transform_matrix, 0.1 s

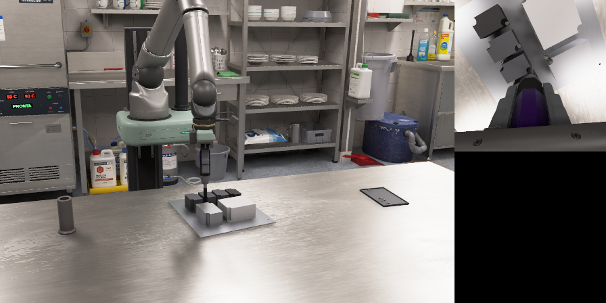R 479 90 145, 5 1 -100, 97 -26 5, 31. Base. Camera 1755 -285 595, -90 31 -29, 32 95 2
matrix: 0.256 0.965 0.053 0.479 0.966 -0.257 0.009 0.090 0.022 0.049 -0.999 0.145; gripper: 0.031
base: 0.000 0.000 0.000

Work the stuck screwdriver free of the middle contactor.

matrix: 0.256 0.966 0.039 0.477 0.966 -0.256 0.018 0.091 0.028 0.033 -0.999 0.145; gripper: 0.000
